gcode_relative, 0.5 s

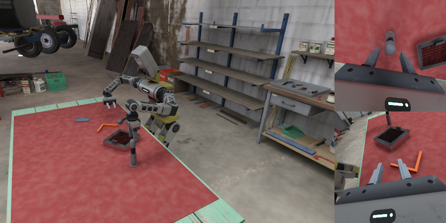R 346 -175 139, 18 90 -40, 98 -19 0, 40. L 494 456 206, 1 0 -100, -10 -100 0, 56. Base. Camera 1048 1488 894, -57 -72 -40, -79 61 3

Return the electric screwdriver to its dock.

T2 G91 G1 X0.1 Y-1.1 Z23.7
